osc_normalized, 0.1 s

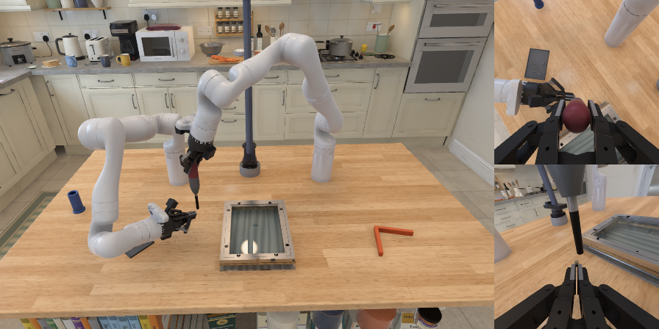R 399 -226 74, -72 63 -30, 69 71 -14, 2. L 380 -197 276, -25 -35 -90, -82 58 0, 34. Camera 1246 -21 798, -86 1 -52, 2 100 -2

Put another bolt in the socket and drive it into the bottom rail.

[-0.001, 0.020, -0.011, 0.050, -0.027, 0.028, 1.00, 0.000, 0.000, 0.000, 0.000, 0.000, 0.000, 0.99]
